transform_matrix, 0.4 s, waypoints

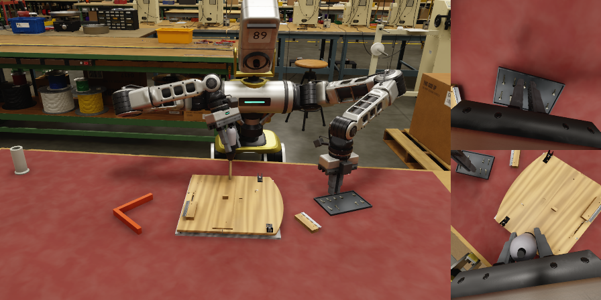R 345 -90 147, 30 30 -90, 71 -70 0, 33. L 426 228 33, 0 0 -100, -35 94 0, 10. Base. Camera 1408 -137 628, -91 2 -42, 2 100 0
right matrix: 0.635 0.712 0.301 0.345 0.645 -0.702 0.301 -0.090 0.426 0.003 -0.905 0.147; gripper: 0.033
left matrix: -0.938 -0.347 -0.001 0.426 -0.347 0.938 -0.001 0.228 0.002 0.000 -1.000 0.033; gripper: 0.010
base: 0.000 0.000 0.000

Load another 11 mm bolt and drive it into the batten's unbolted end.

right matrix: 0.639 0.709 0.298 0.345 0.642 -0.705 0.302 -0.090 0.424 -0.002 -0.905 0.141; gripper: 0.023
left matrix: -0.948 -0.318 -0.002 0.426 -0.318 0.948 -0.001 0.229 0.002 0.000 -1.000 0.015
